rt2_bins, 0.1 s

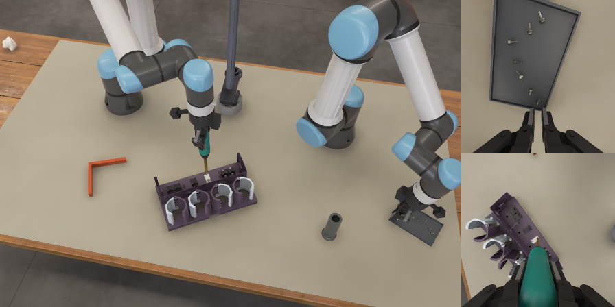R 354 -12 986, -1 0 -100, -100 8 1, 36. L 387 630 802, -5 -20 -98, 97 -23 0, 10. Camera 1122 219 2011, -58 -11 -81, -19 98 0

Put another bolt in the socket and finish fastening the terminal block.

0 128 128 127 128 128 128 176 128 128 127 128 128 127 225
